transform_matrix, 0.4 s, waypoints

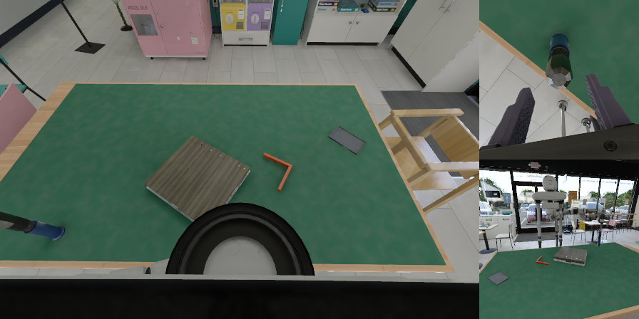R 366 652 254, 0 0 -100, 81 -58 0, 56. Base. Camera 239 0 701, 53 0 -85, 1 -100 0
matrix: 0.581 0.814 -0.002 0.366 0.814 -0.581 0.002 0.652 0.000 -0.003 -1.000 0.254; gripper: 0.056
base: 0.000 0.000 0.000

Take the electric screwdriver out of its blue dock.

matrix: 0.574 0.819 -0.002 0.366 0.819 -0.574 0.001 0.651 0.000 -0.003 -1.000 0.164; gripper: 0.052
